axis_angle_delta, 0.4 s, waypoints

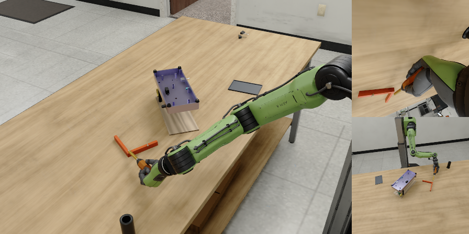R 393 -623 62, -24 -94 -23, 58 5 -81, 20, tips 15 30 124, 24 63 125, 6 67 125, -10 43 56. Base. Camera 964 127 937, -57 -59 -58, -70 71 -4

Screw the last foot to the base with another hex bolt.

position: 0.2 1.3 0.6; rotation: 0.27 0.94 0.20 2.3; gripper: 0.5; thumb: 0.2 2.8 -1.1; index: -0.3 -1.2 -0.4; middle: -0.2 -1.8 -0.8
base: 0.0 0.0 0.0
